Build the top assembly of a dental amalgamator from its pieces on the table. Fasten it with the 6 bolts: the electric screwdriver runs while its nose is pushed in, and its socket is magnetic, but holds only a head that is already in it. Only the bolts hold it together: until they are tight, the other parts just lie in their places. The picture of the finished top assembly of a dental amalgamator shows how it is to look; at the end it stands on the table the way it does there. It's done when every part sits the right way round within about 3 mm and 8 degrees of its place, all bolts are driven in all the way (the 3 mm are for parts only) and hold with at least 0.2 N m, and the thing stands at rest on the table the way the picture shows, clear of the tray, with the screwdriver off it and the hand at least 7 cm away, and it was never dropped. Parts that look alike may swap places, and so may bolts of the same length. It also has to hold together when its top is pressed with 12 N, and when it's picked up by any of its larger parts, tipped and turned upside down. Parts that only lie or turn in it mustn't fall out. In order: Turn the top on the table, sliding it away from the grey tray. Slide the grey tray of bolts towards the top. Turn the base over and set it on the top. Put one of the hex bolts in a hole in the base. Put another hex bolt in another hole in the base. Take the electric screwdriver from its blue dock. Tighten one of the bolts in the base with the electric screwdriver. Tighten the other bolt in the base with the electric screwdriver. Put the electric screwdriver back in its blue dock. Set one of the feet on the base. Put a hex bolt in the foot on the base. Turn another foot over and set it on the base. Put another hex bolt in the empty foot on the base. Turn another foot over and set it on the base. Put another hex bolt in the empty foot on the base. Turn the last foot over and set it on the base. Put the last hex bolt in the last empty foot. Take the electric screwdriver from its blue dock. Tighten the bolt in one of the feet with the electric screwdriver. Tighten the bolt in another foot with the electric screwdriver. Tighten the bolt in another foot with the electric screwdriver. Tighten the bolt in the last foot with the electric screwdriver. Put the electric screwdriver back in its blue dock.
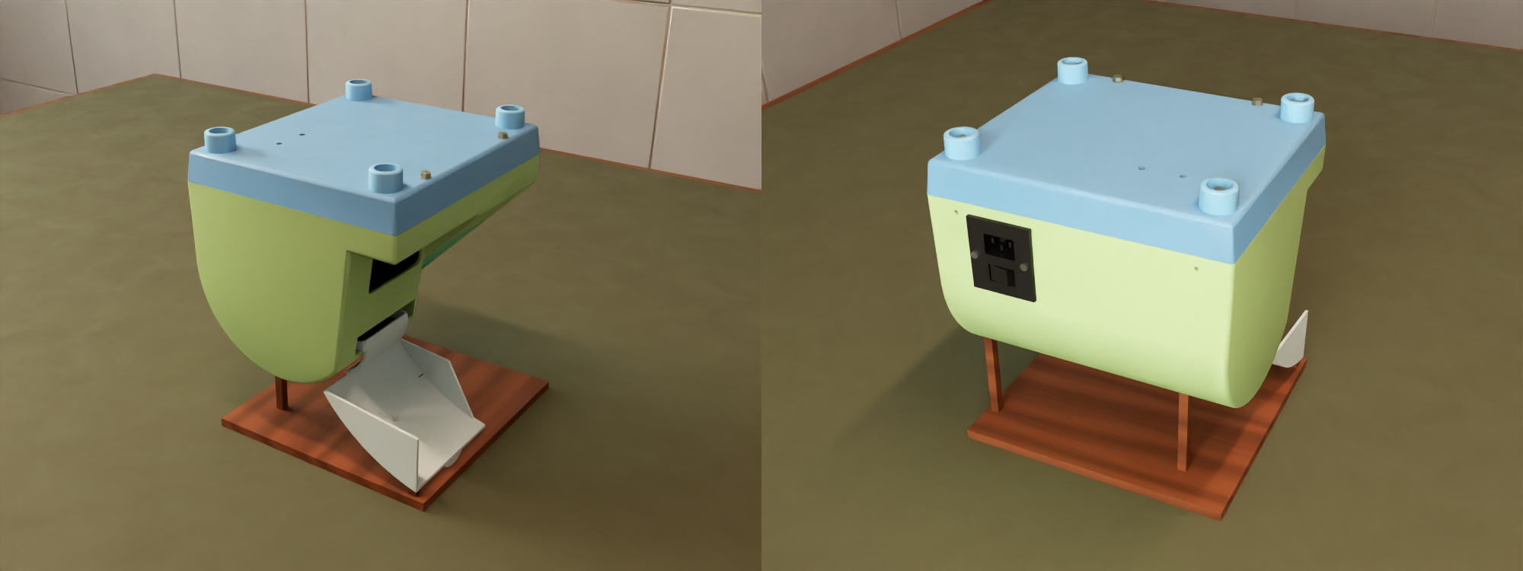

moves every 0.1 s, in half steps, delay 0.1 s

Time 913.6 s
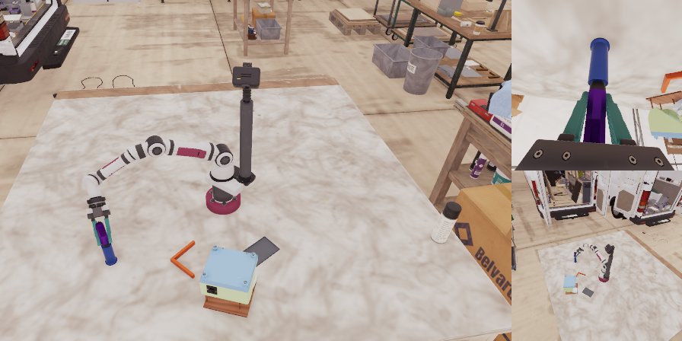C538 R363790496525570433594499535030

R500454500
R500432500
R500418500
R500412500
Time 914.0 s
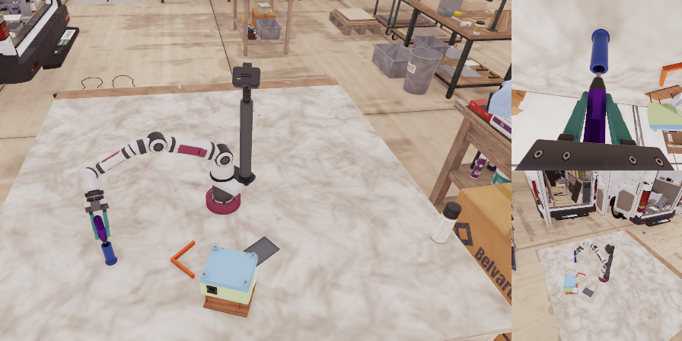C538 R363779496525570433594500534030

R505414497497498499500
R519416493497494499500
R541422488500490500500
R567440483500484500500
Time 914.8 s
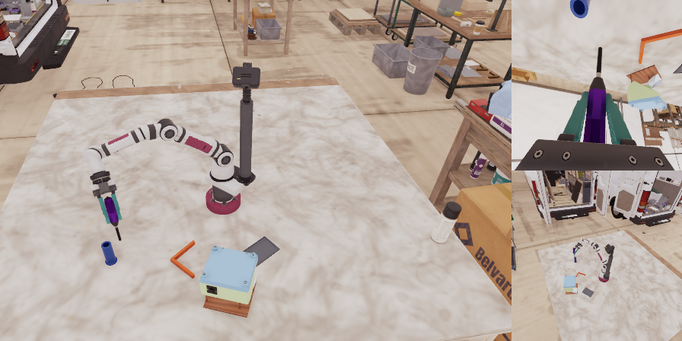C538 R384751490535570439587500550030

R598466475499480498500
R599470476501480497500
R601472480501480497500
R602472482499478498500
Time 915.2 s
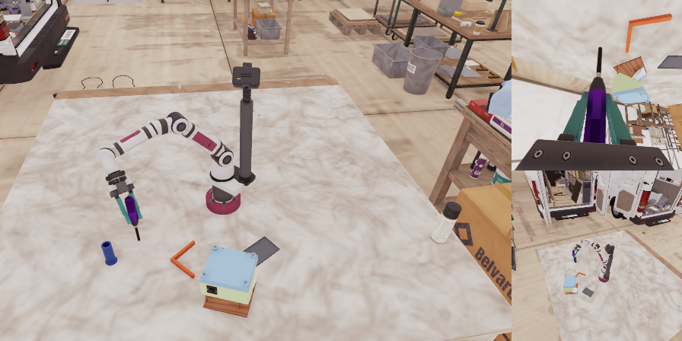C538 R405745485544571444579500561030

R600472483499478498500
R599474485499480498500
R600476487499482498500
R601476489502482499500
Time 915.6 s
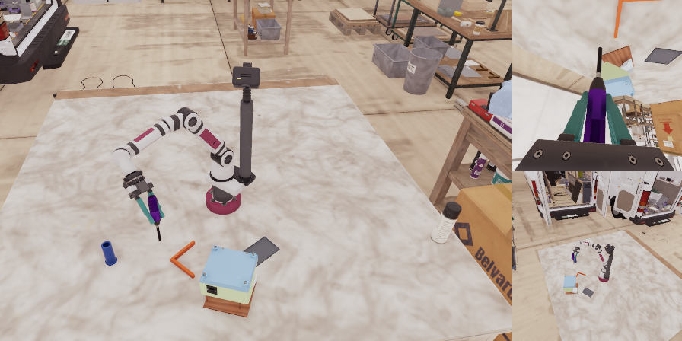C538 R427739481551570451569500572030

R600478492502480499500
R601478489499480498500
R600478487499482498500
R602478488499482498500
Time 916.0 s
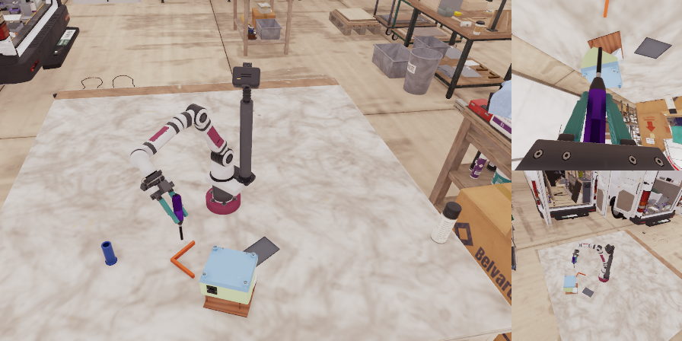C538 R448735479557571459559499581030

R599480490499480498500
R591484491499480498500
R579490495499484498500
R563502498499486498500
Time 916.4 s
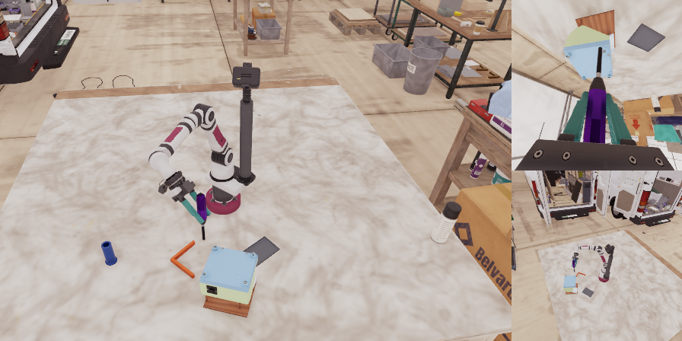C538 R468731477562571467547499588030

R546514499499490498500
R524520500
R509516500500498500500
R503508501
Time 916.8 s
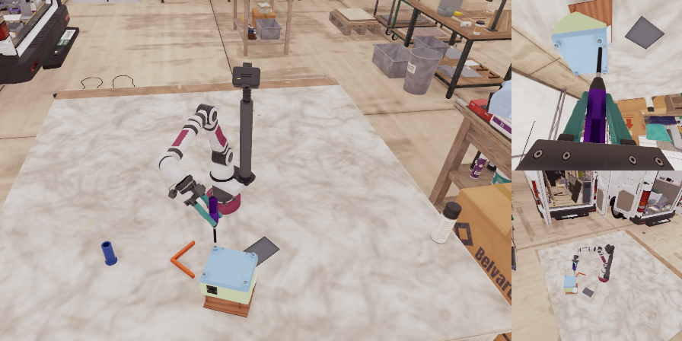C538 R476734477565570470542500591030

hold
R500500500
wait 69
R497504499
R496512495
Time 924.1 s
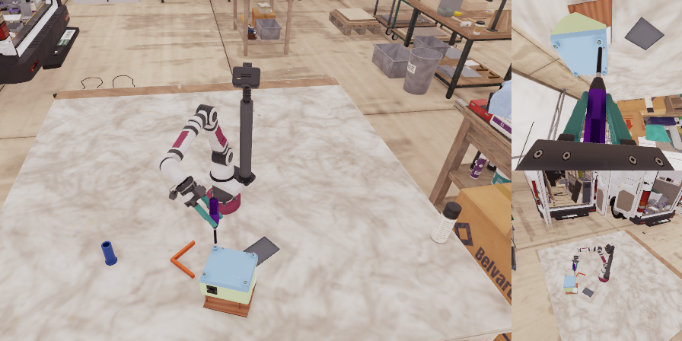C538 R477735477565570470542500591030

R497516495
R498514496
R497510499
R498506501
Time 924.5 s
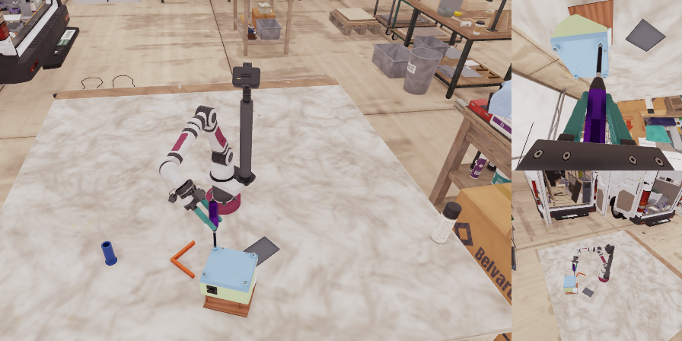C538 R476738476565570470542500591030

R500504500
R500504500
hold
hold
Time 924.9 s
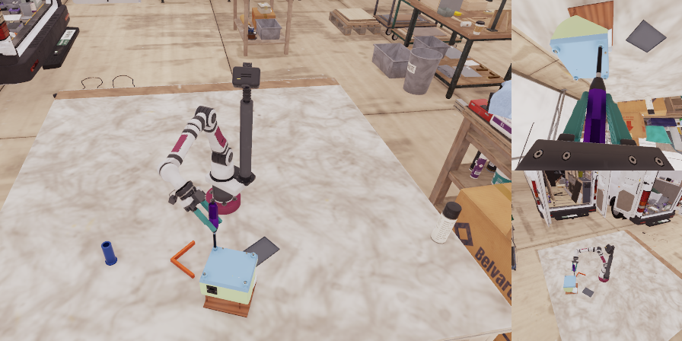C538 R476739476565570470542499591030

hold
R501500502
hold
hold
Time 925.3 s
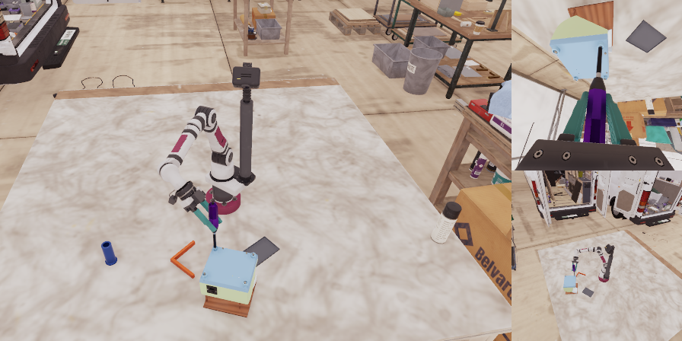C538 R476739476565570470542500591030

hold
hold
hold
hold
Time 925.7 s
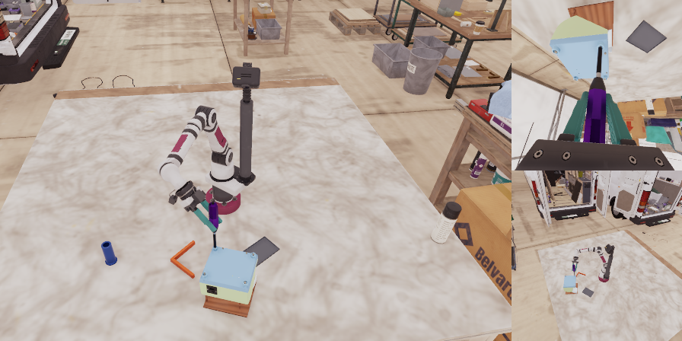C538 R476739476565570470542500591030

hold
hold
R500502500
R500506500
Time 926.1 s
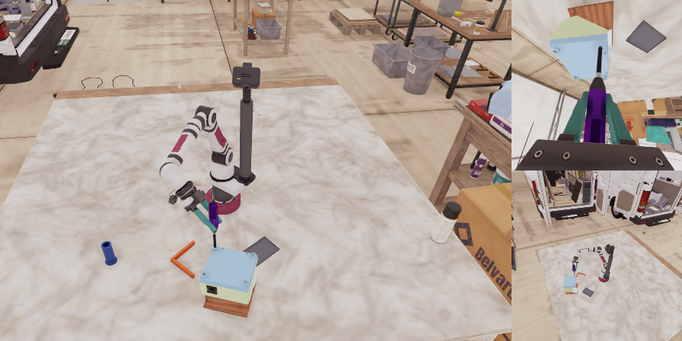C538 R476739476565570470542500591030

R500508500
R501510502
hold
R503508501
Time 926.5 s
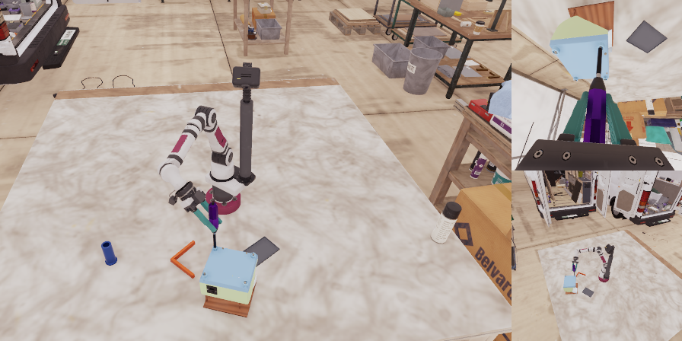C538 R476740476565570470542500591030

hold
hold
hold
R503506501
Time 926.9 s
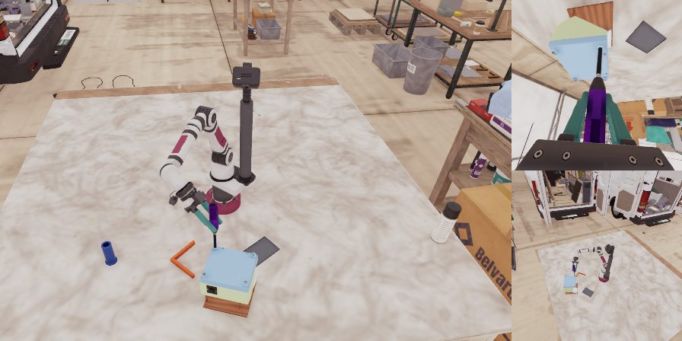C538 R476741476565570470542500591030

hold
R501506502
R498504501
hold
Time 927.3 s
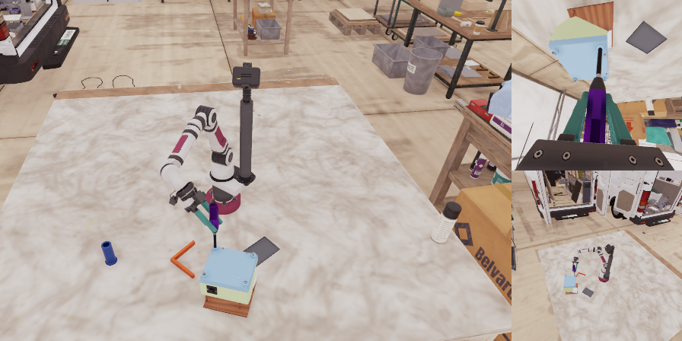C538 R476741476564570470542500591030

R499506498
R501506497
R501506497
hold
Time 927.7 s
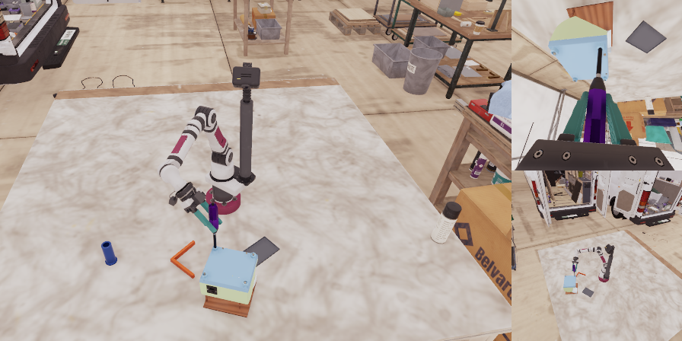C538 R476741476565570471542499591030

R502506499
R503506501
hold
R501504502
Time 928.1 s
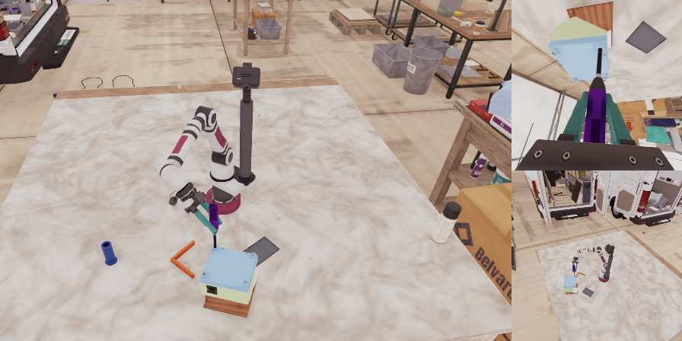C538 R476741476564570470542500591030

hold
R500506500
hold
hold
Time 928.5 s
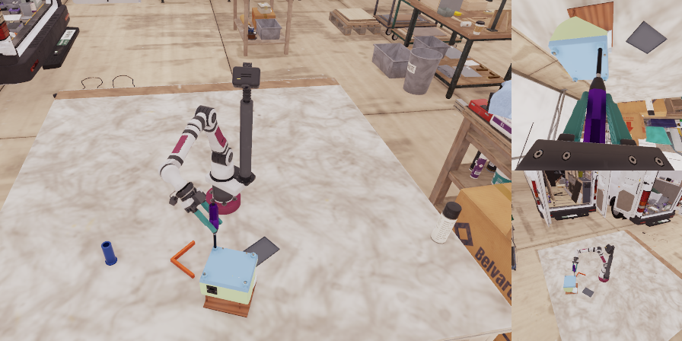C538 R476741476565570470542500591030

hold
hold
R502506499
hold
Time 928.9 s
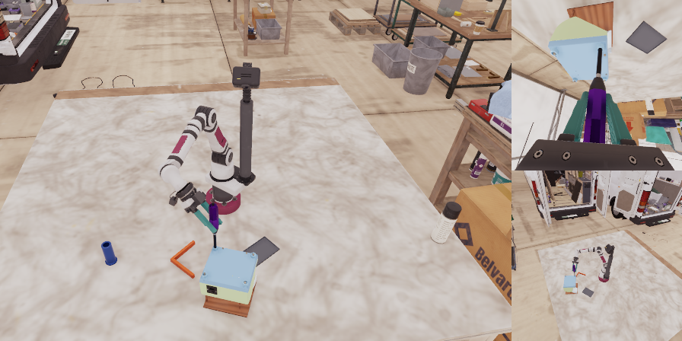C538 R476741476565570470542500591030

R500506500
hold
R500506500
hold
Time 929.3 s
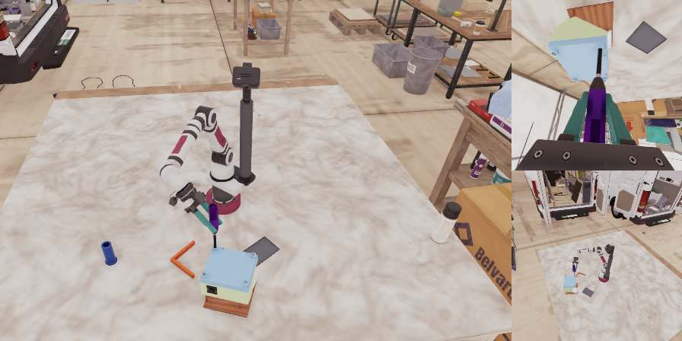C538 R476741476565570470542500591030

hold
hold
R500506500
hold
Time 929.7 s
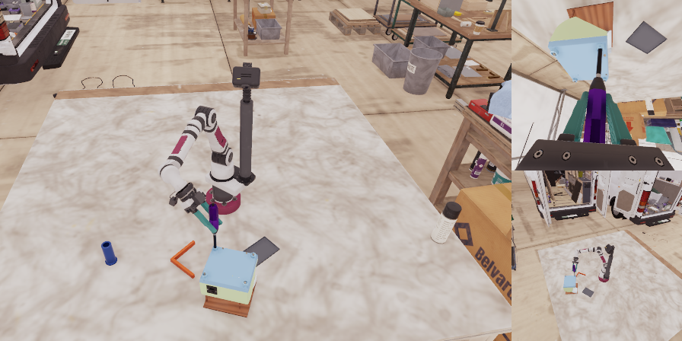C538 R476742476565570470542500591030

hold
R502506499
hold
hold
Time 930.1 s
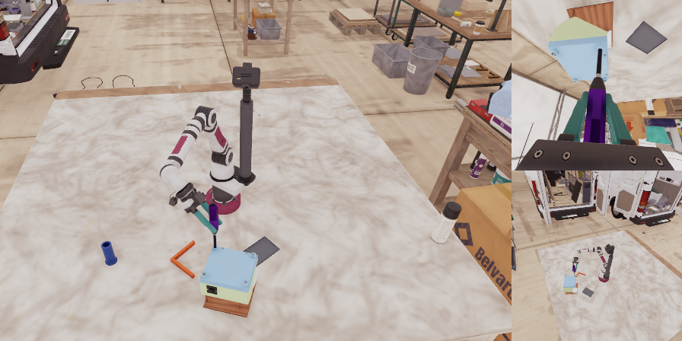C538 R476742476565570470542500591030

hold
R502506499
hold
hold
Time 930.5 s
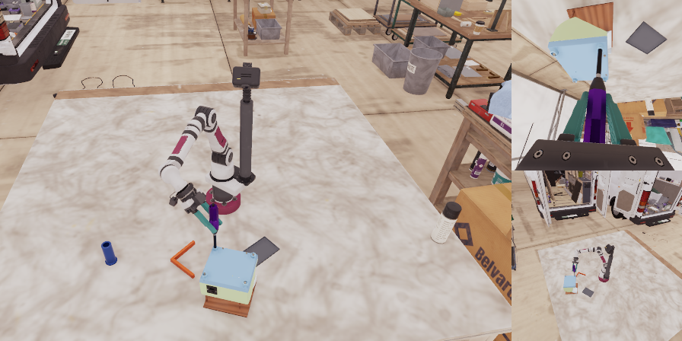C538 R476742476564570470542500591030

hold
hold
hold
hold
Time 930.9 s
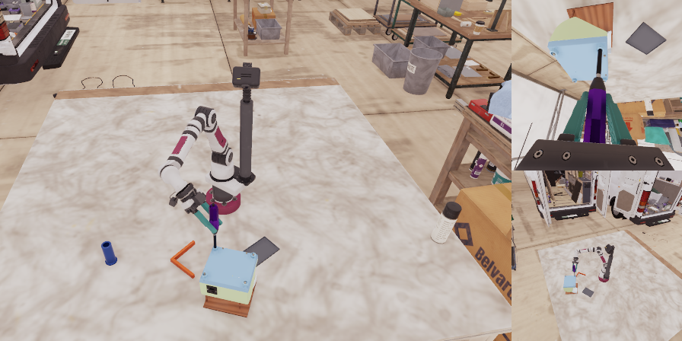C538 R476742476565570471541500591030

hold
hold
hold
hold
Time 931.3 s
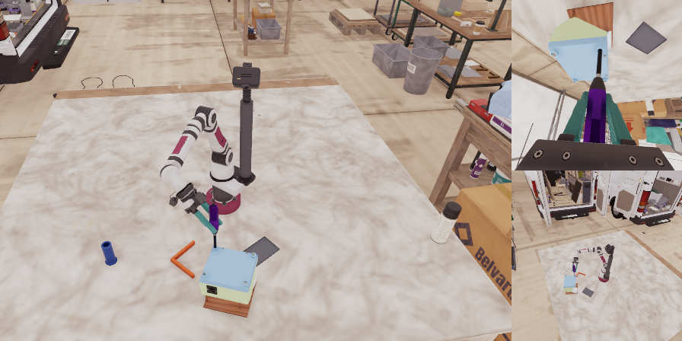C538 R476742476564570470542500591030

hold
hold
hold
hold
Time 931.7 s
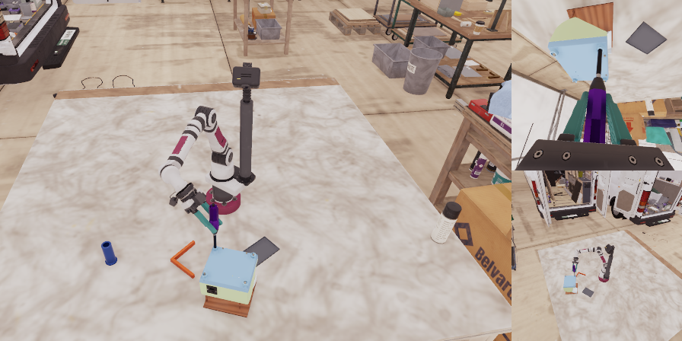C538 R476742476564570470542500591030

hold
R500500500
R500496500
hold
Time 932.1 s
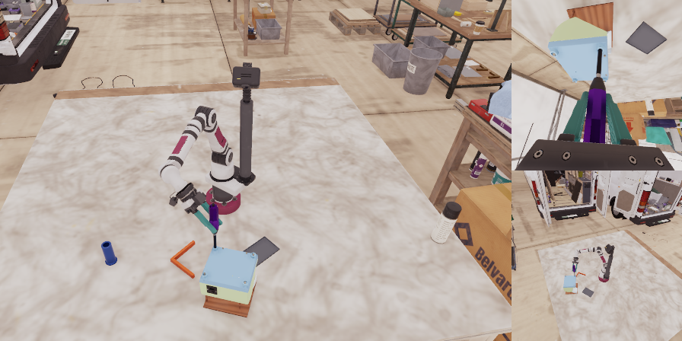C538 R476742476565570470542500591030

R502498499
hold
hold
hold
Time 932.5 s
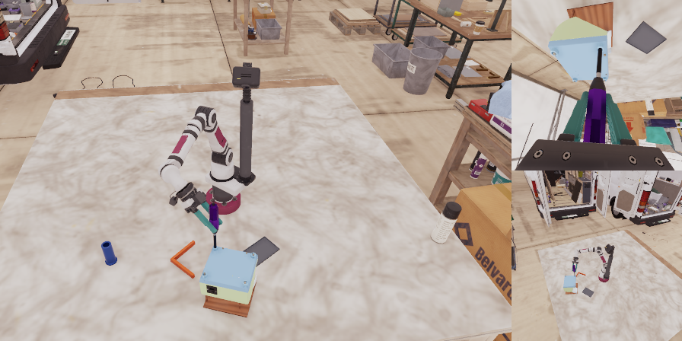C538 R476741476564571471542500591030

hold
hold
hold
hold
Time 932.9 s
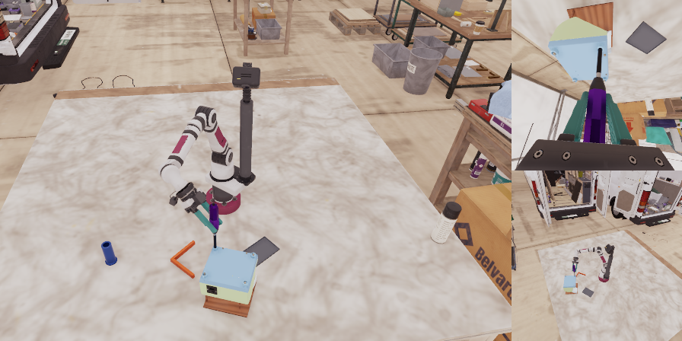C538 R476741476564571471542500591030

hold
hold
hold
hold
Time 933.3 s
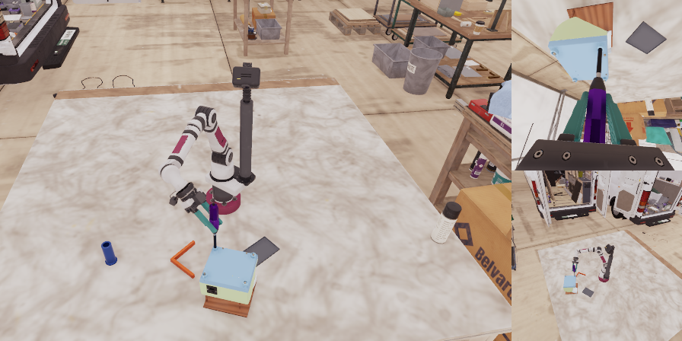C538 R476741476564571471542500591030

hold
hold
hold
hold
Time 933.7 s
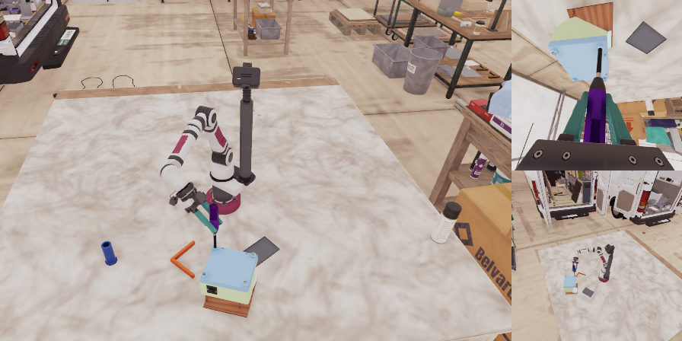C538 R476741476564571471542500591030

hold
hold
hold
hold
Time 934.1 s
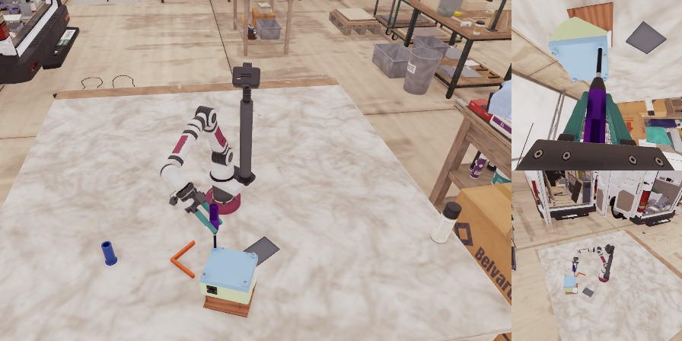C538 R476741476564571471542500591030

hold
hold
hold
hold
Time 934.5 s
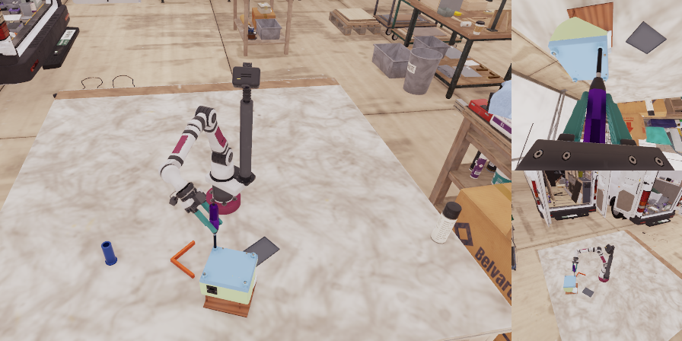C538 R476741476564571471542500591030

hold
hold
hold
hold
hold
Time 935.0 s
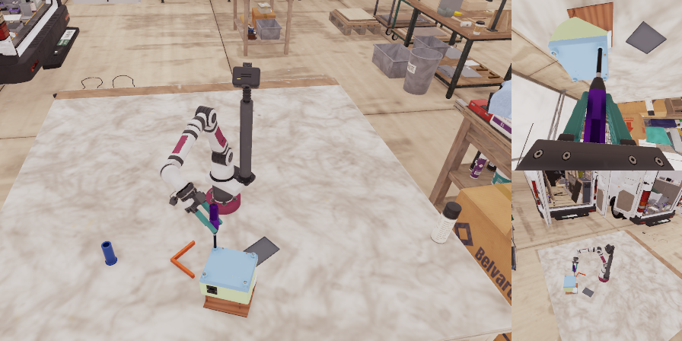C538 R476741476564571471542500591030

hold
hold
hold
hold
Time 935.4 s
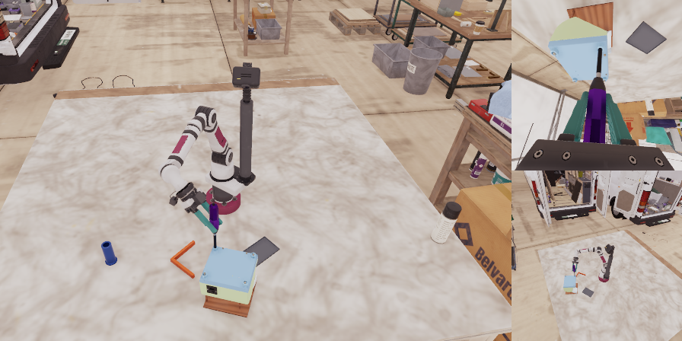C538 R476741476564571471542500591030

hold
hold
hold
hold
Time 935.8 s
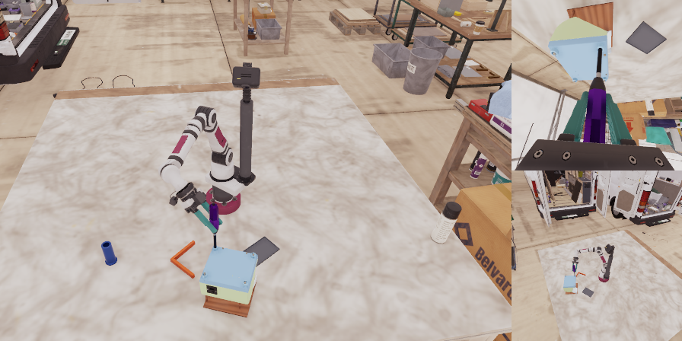C538 R476741476564571471542500591030

hold
hold
hold
hold
hold
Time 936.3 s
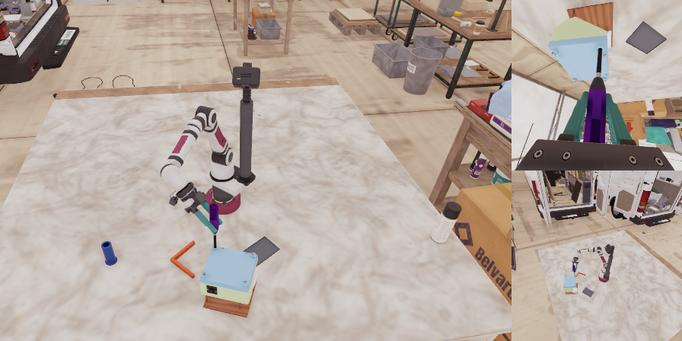C538 R476741476564571471542500591030

R501500502
R502500504497500499500
R503500507494500501500
R504500509492500502500
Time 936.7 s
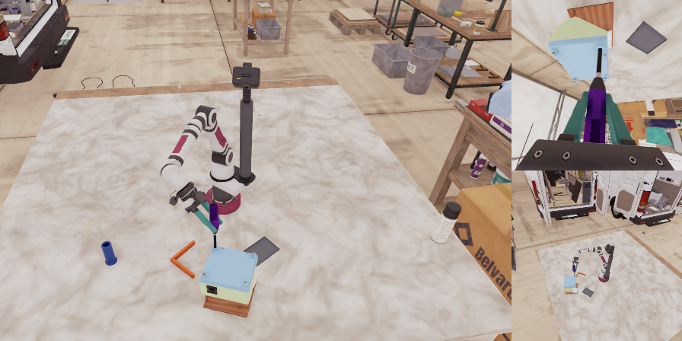C538 R476741477564570470542501591030

R503500512489498501500
R504500514487498501500
R505500515486500502500
R504502518486500502500
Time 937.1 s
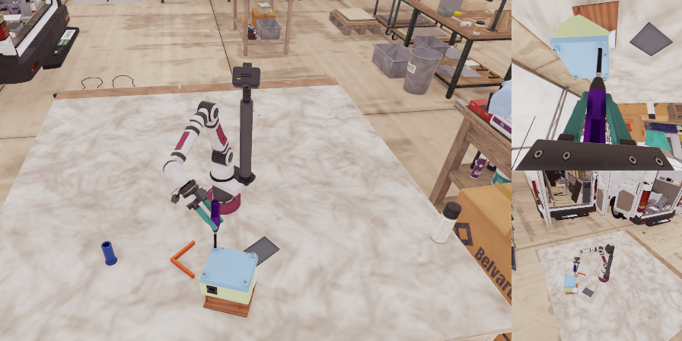C538 R477741479563569464542510590030

R505502520486498502500
R504504518485498505500
R505504520485500505500
R504504518484500503500
